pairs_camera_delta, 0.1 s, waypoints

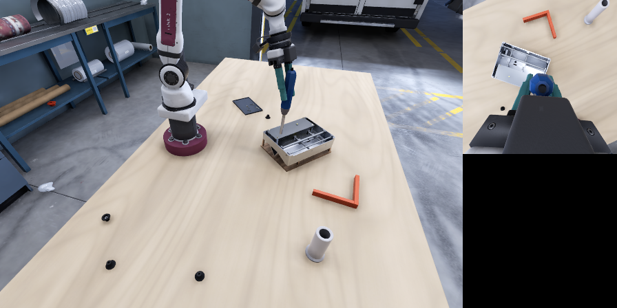R 175 -186 719, 25 87 42, -73 46 -51, 29. Camera 591, 0 -75 -66

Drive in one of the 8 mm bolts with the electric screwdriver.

position x=+0 y=-2 z=+4 rotation rx=+0.0 ry=+0.0 rz=+0.0 grip=-29
